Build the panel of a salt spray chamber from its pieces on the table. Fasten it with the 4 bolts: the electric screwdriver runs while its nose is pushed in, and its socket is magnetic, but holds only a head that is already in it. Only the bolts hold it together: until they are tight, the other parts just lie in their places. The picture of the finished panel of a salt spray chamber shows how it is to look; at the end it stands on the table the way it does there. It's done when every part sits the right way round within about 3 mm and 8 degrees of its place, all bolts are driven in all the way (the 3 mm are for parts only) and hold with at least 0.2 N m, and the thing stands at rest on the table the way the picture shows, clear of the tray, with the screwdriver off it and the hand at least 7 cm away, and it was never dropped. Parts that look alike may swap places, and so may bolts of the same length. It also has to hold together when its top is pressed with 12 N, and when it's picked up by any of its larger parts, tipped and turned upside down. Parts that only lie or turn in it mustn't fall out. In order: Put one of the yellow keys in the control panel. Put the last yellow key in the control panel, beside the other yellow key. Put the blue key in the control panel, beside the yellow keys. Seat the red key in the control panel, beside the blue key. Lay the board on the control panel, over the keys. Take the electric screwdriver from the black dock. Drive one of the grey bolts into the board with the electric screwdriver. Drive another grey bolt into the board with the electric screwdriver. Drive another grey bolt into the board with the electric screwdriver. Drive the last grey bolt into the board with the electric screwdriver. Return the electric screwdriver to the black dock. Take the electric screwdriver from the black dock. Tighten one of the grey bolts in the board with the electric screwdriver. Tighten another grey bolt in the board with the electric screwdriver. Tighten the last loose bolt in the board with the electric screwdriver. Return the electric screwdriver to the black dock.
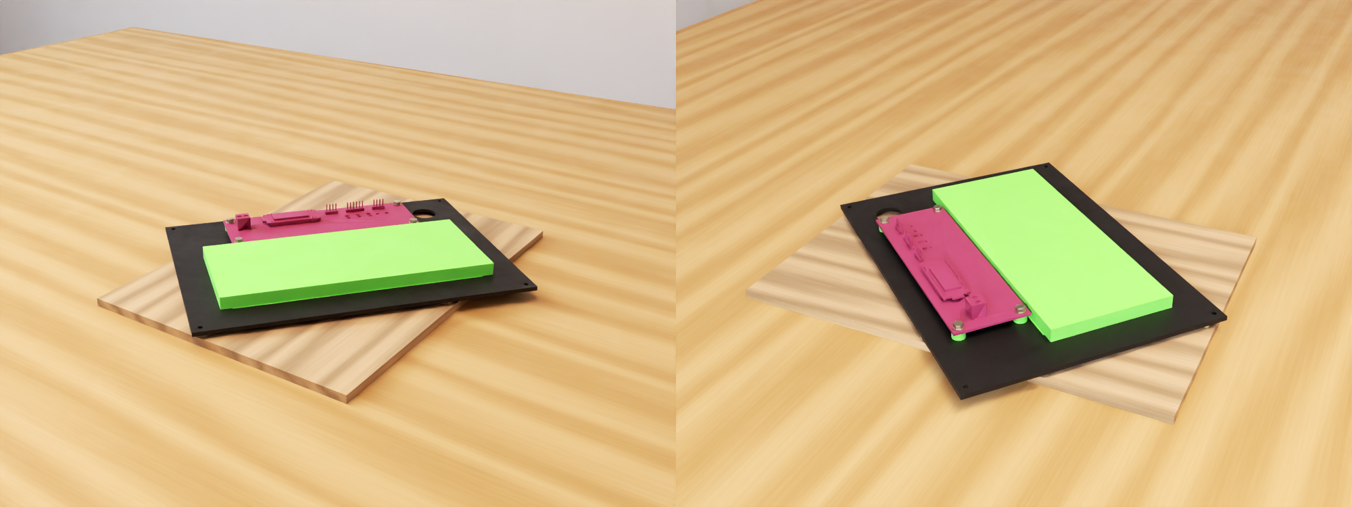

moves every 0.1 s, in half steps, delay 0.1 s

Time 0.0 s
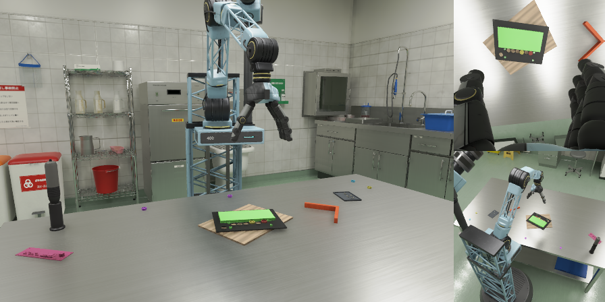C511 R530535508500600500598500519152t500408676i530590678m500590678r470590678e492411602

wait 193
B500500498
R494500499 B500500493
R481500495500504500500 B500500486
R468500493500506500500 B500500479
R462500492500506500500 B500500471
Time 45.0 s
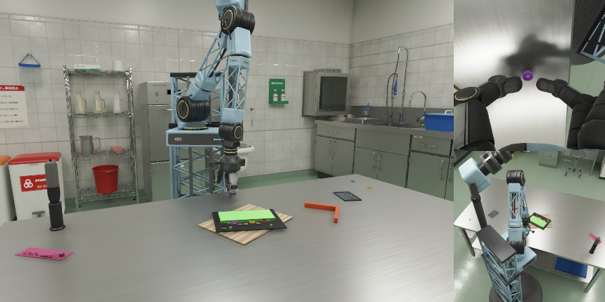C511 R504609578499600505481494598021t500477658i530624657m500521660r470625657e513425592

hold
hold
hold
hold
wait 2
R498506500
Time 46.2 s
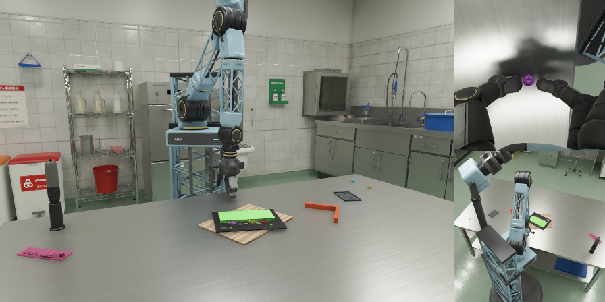C511 R504612578499600505481495598021t500477658i530624657m500521660r470625657e504427582

hold
hold
hold
Rt500502500m500497499
Rt500505500m500495499
Rm500495500
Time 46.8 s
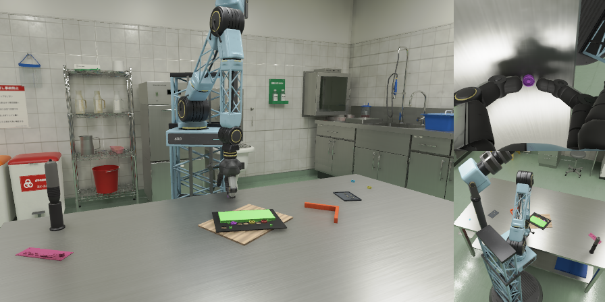C511 R504612578499600505482495598021t500477658i530624657m500521660r470625657e501428580

Rt500504500m500495500
Rt500503500m500495500
Rt500499500m500499500
Rt500501499i500497503m500496498r500498502
R500502500t500502498i500493506m500494497r500493506
R500500500i500493506m500496497r500491507
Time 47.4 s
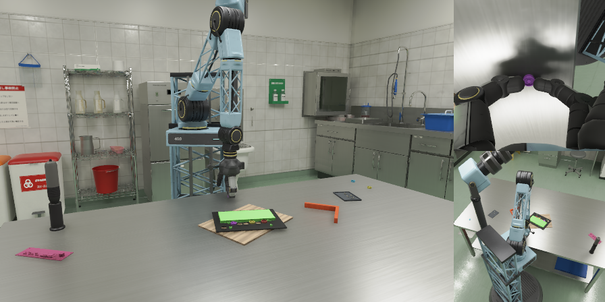C511 R504612578499600505482495598013t500480658i530624657m500516660r470624657e501428580

R500490500t500503498i500492506m500494497r500491507
R500482500t500504498i500492506r500492506e547484551
R500476502i500492506r500492505
R498474500i500492505r500492505
R498478500i500492505r500492505
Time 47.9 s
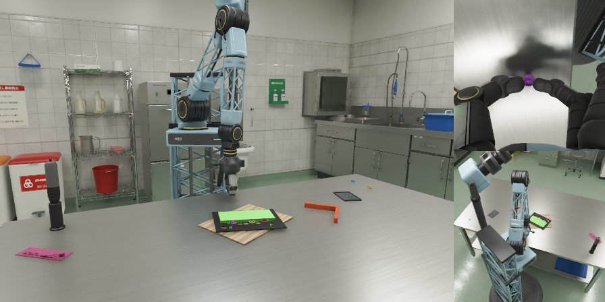C511 R504609578500600505481495598013t500480658i530613666m500516660r470612667e508425588

Ri500492505r500492505
R500498500i500492505r500492505
Ri500492505r500493504
Ri500494503
hold
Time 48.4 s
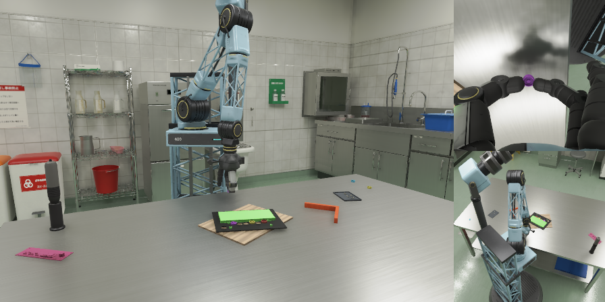C511 R504606578499600505482495598013t500480658i530601674m500516660r470600674e511423593

hold
Ri500498501r500499500
Ri500498501
Rr500498500
Rr500497501
R501498494500496500500i500499500
R504492477499486496500
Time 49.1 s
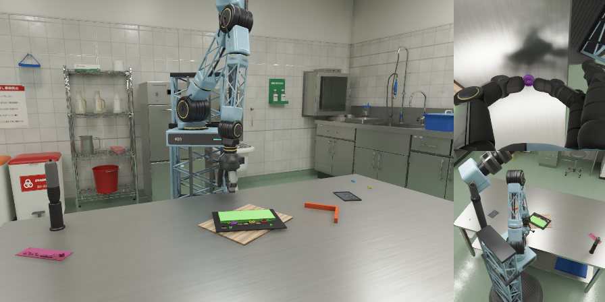C511 R504606578499600505481495598013t500480658i530596676m500516660r470596676e511423593

R509484456501476494500i500499500
R513476429500462490500
R520472412500452490500
R521470403500446490500
R521472403499444492500
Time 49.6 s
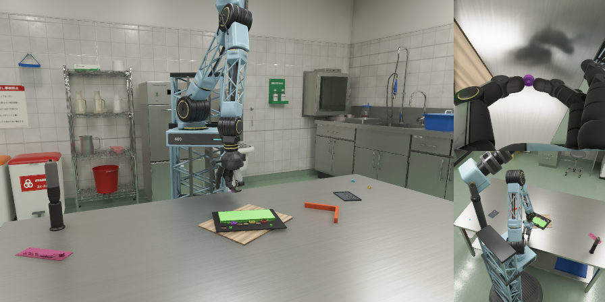C511 R508601562505600506451497587012t500480658i530594676m500516660r470595676e511422594

R518476400497444494500
R514482397497444496500
R513490395498444498500
R511498395496444501500
R505504394494446503500
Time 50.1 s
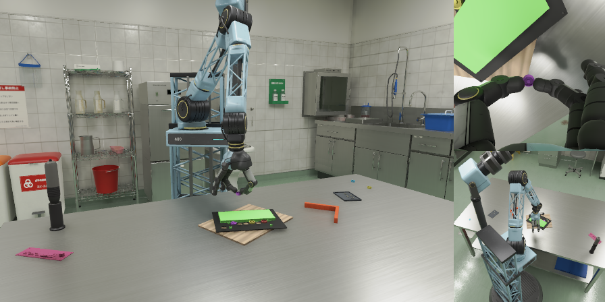C511 R512596538505600508417500555012t500480658i530594676m500516660r470595676e510426588

R499510395495448507500
R495514395493450509500
R496518397492452511500
R495522404492456511500
R497528417494464511500
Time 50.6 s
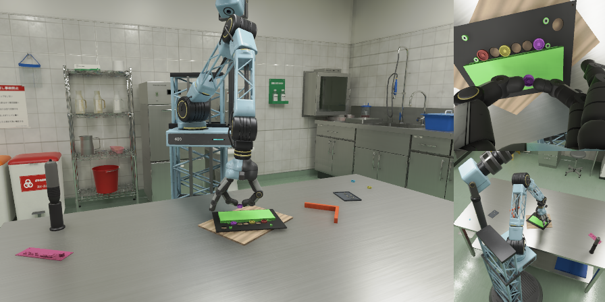C511 R512599510495600504401495510012t500480658i530594676m500516660r470595676e514438577

R498534450495478507500
R499532480
R500518498496498501500
hold
hold
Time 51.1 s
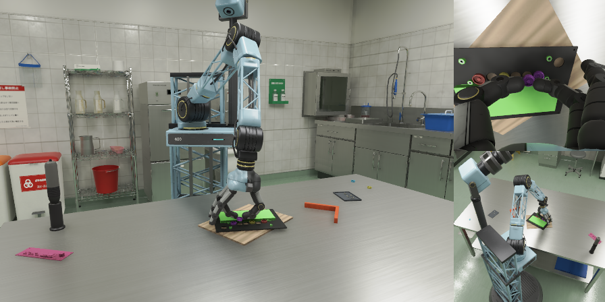C511 R511606497489599500401489492012t500480658i530594676m500516660r470595676e517447570

hold
Rm500495498
hold
hold
Rm500494498
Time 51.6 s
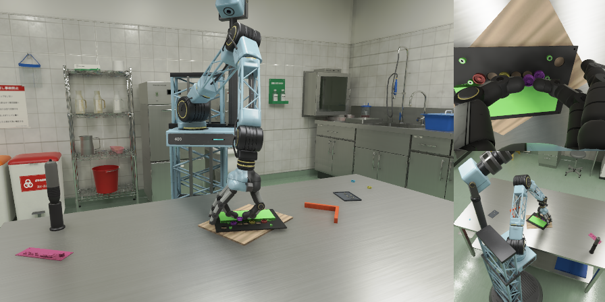C511 R512606498489599499401489492012t500480658i530594676m500516660r470595676e517447571

hold
R500502500
R498508500
R498514500
R500516500
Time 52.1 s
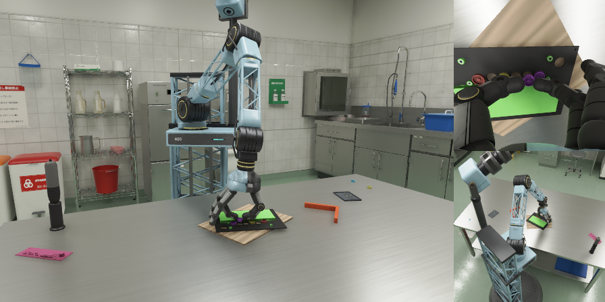C511 R511607498489599499401489492012t500480658i530594676m500516661r470595676e518447571

R500512500m500494497
R500506500
hold
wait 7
R500500502
R501498504
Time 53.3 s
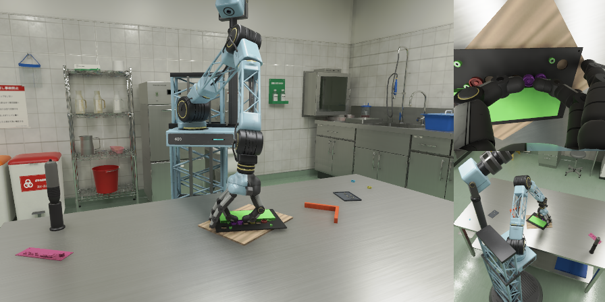C511 R512609498489599499401489492012t500480658i530594676m500516661r470595676e518449569

hold
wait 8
Rt500502499m500497498
R500498500t500499500m500500501
Rm500501500
R500496500
